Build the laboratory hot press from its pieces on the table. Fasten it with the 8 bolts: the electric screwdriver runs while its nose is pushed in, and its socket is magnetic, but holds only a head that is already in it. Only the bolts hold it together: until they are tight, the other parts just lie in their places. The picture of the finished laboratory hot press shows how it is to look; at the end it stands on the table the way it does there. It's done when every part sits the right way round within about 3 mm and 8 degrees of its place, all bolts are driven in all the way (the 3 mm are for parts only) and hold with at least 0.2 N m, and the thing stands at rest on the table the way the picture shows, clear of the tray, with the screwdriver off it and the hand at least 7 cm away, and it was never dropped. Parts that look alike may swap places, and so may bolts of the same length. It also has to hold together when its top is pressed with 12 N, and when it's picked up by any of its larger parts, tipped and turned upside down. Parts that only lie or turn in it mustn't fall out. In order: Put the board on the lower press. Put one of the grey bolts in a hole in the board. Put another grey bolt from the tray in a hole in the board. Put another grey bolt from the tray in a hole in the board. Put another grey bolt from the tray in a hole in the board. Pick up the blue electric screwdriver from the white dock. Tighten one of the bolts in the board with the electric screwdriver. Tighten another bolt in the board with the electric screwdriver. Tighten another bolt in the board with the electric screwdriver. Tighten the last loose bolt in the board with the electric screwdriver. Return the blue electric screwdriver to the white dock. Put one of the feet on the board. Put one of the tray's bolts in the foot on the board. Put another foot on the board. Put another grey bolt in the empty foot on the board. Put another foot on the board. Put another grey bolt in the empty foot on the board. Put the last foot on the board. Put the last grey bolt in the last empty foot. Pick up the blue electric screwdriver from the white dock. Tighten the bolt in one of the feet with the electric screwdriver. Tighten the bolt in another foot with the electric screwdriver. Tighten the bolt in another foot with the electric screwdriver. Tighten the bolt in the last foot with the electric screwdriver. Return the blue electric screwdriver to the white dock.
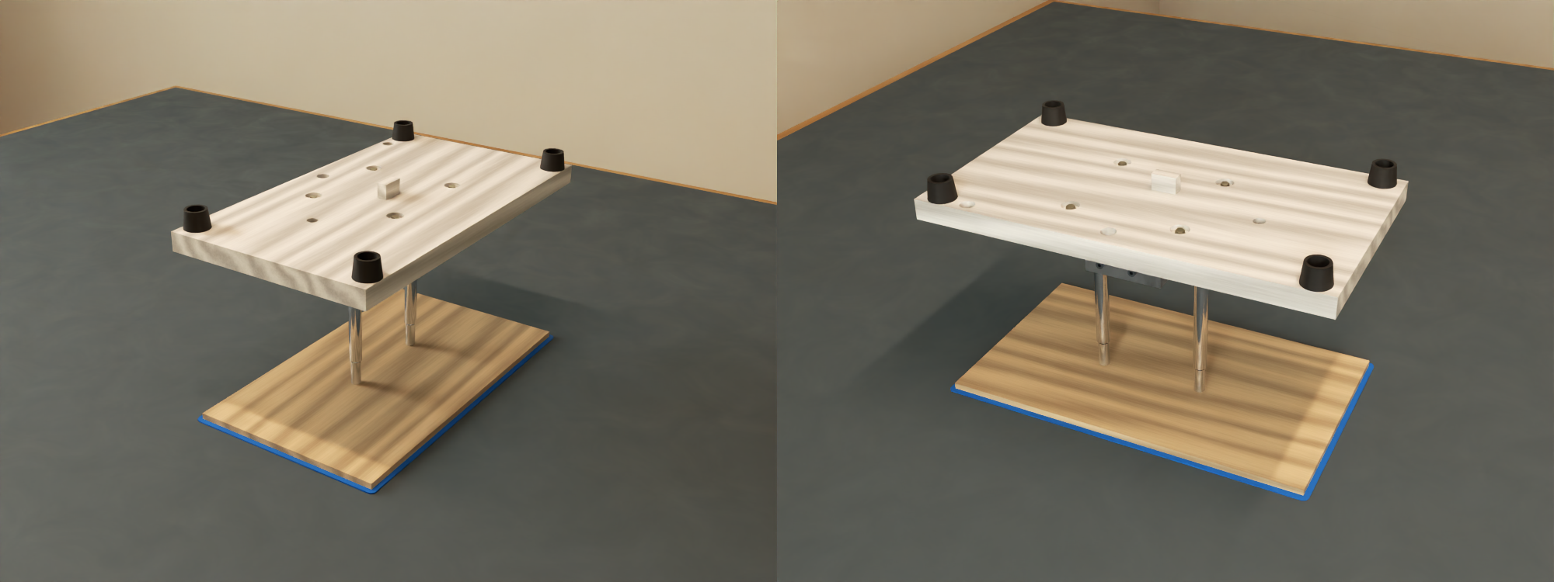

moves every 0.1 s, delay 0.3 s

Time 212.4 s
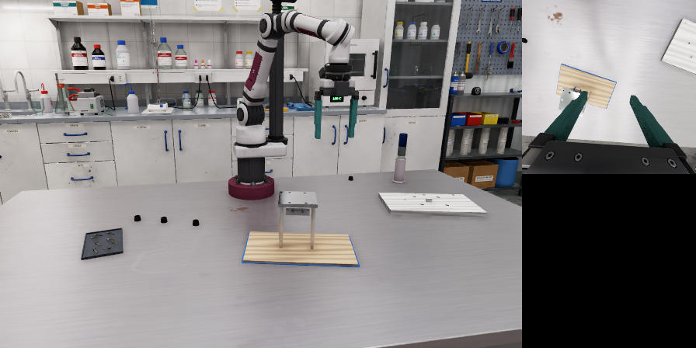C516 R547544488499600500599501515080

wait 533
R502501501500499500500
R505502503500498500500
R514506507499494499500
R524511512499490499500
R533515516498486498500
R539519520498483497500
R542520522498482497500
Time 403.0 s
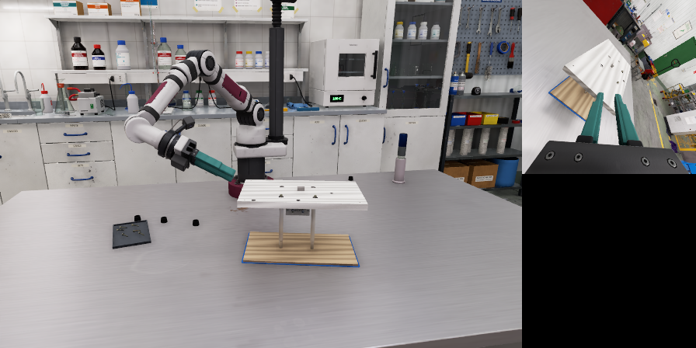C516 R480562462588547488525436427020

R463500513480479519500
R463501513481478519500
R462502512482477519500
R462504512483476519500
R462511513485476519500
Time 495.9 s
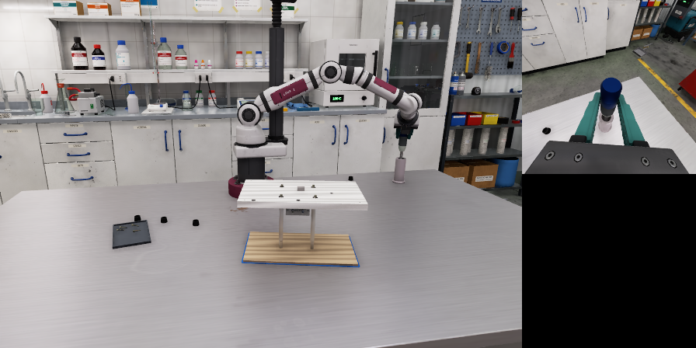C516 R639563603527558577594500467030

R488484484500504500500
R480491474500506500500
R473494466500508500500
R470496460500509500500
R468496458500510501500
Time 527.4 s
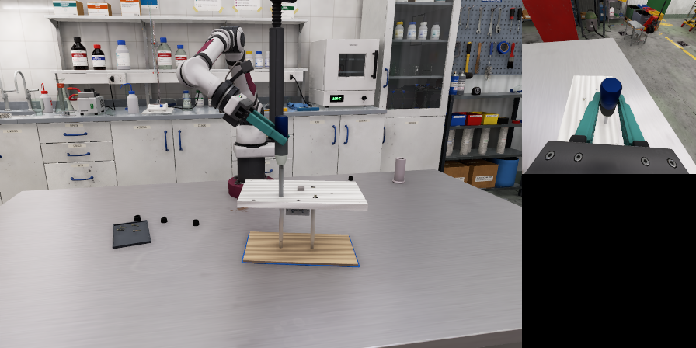C516 R513538451581557485482501402030

hold
hold
hold
hold
R500504500
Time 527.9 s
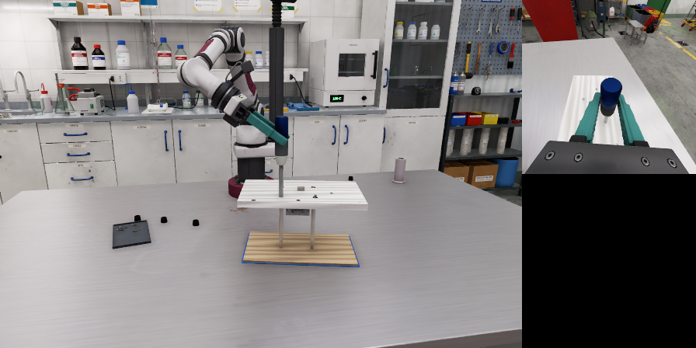C516 R513539451581557485482501402030

hold
hold
hold
hold
R501504500
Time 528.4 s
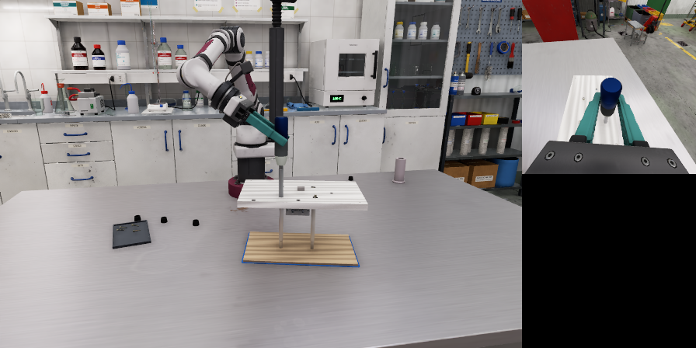C516 R513539451581557485482501402030

hold
hold
hold
R500504501
hold
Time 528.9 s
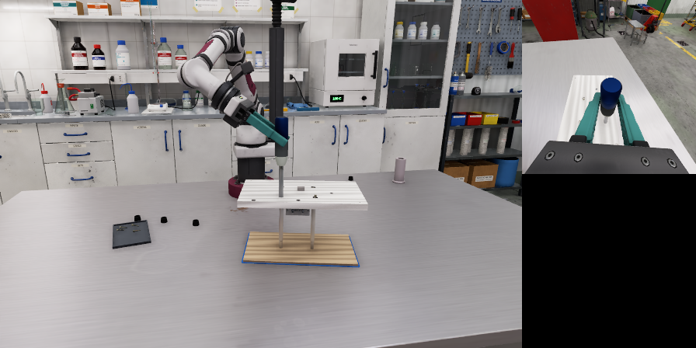C516 R513539451581557486482501402030

hold
R501504500
hold
hold
hold
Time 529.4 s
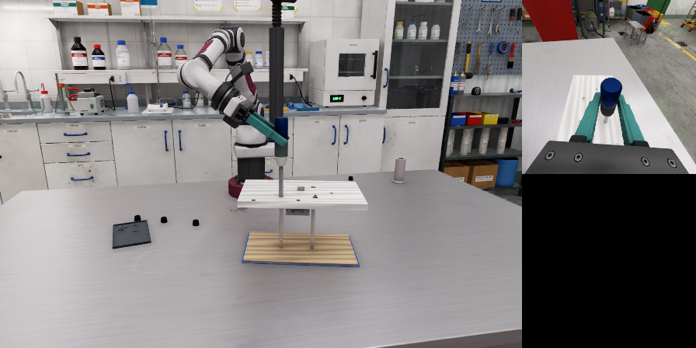C516 R513539451581557485482501402030

hold
hold
hold
hold
hold
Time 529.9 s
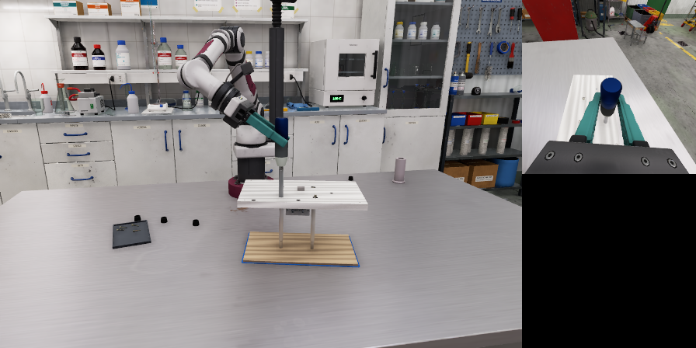C516 R513539451581557485482501402030

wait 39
R500499500
R500491500
R503486500500499500500
R509485500500498500500
R520489499500496500500
R534492498499493500500
R540494498499492499500
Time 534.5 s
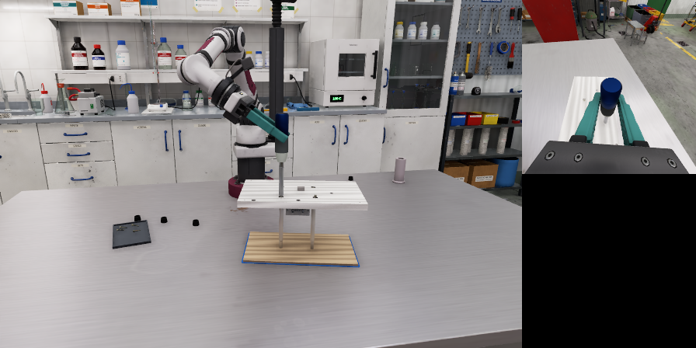C516 R514536451581558486482501402030

R535496499500493499500
R524500499500495499500
R511505499
R503508500500499500500
hold
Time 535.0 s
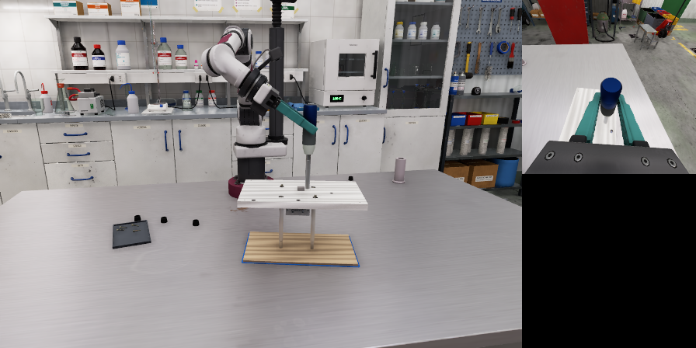C516 R530532450581558496494501400030

R499501500500500500500
hold
R500499500
hold
hold
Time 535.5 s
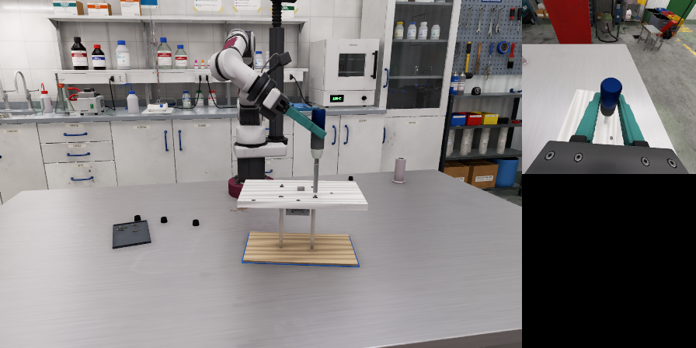C516 R533535450582558498496501400030

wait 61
R500500500
R500501500
R500501500
R500502499
hold
R500501500
hold
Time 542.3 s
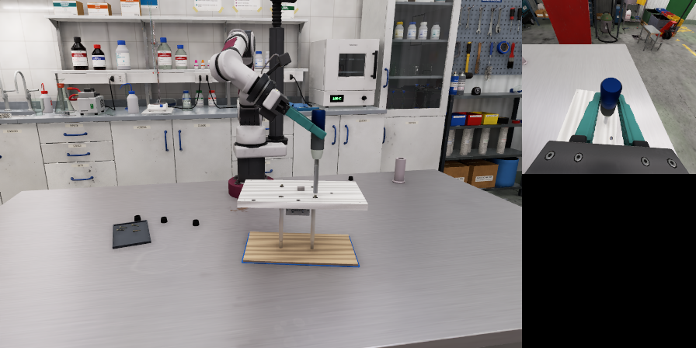C516 R533535449582558497496501400030

R500501500
hold
R500501500
R499501500
R499501500
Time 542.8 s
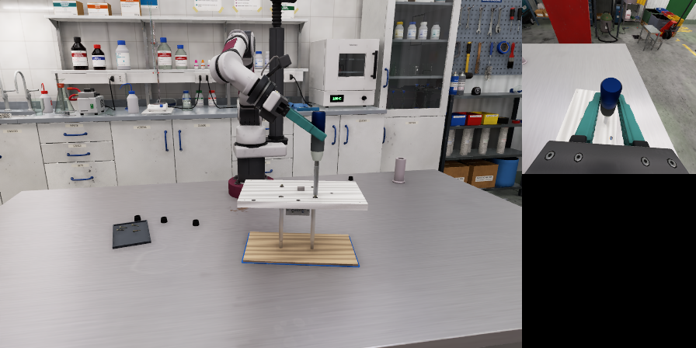C516 R533536449582558497496501400030

R500502500
R500503500
R500503500
R500504500
R500505500
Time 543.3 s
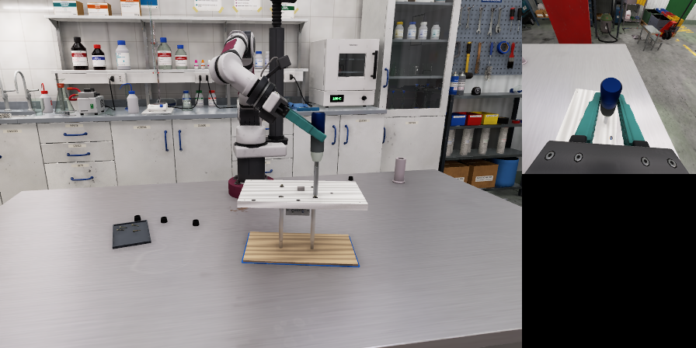C516 R533536449582557497496501400030

R500505500
R500505500
hold
hold
R501503500
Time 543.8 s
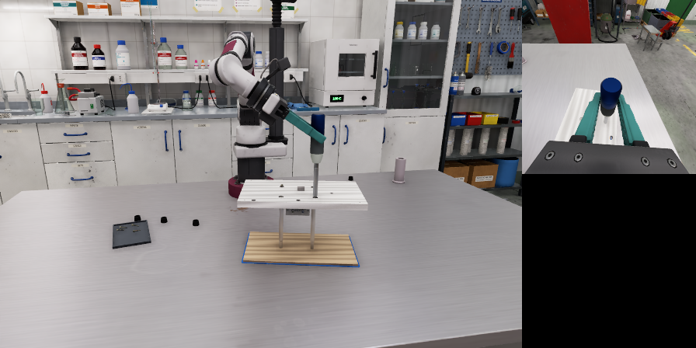C516 R533537449582557497496500400030

hold
hold
R500503500
hold
R500504500
